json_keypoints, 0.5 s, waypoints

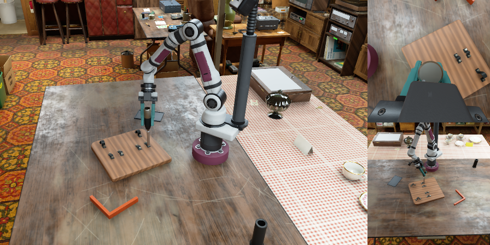R 143 -252 157, 42 25 -87, 50 -86 0, 32. Camera 1142 506 932, -74 -42 -52, -51 86 3
{"arm": {"points": [93.1, -281.4, 261.5, 130.4, -229.2, 156.8, 156.4, -274.1, 156.6]}}

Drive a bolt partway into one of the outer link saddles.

{"arm": {"points": [93.4, -281.4, 257.4, 139.1, -243.8, 152.6, 149.1, -261.1, 152.6]}}
